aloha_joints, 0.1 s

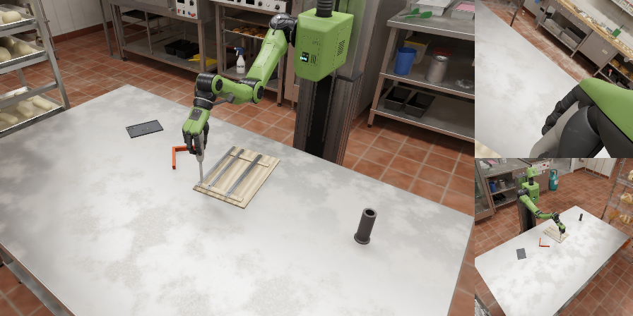R joints 56 -9 66 -81 -6, 732 -53 174, 8 3 -100, 97 21 8, 21, tips 15 17 124, 24 52 125, 6 54 126, -10 43 56. Torso joints 612. Base. Camera 1399 643 845, -63 -50 -59, -62 78 0
[0.976, -0.155, 1.159, -1.413, -0.108, 0.22, 0.015, 0.017, 0.124, 0.024, 0.052, 0.125, 0.006, 0.054, 0.126, -0.010, 0.043, 0.056, 0.612, 0.000, 0.000, 0.000]

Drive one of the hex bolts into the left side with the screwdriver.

[0.975, -0.157, 1.161, -1.406, -0.113, 0.06, 0.017, 0.037, 0.120, 0.021, 0.042, 0.121, 0.005, 0.043, 0.120, -0.010, 0.043, 0.056, 0.612, 0.000, 0.000, 0.000]
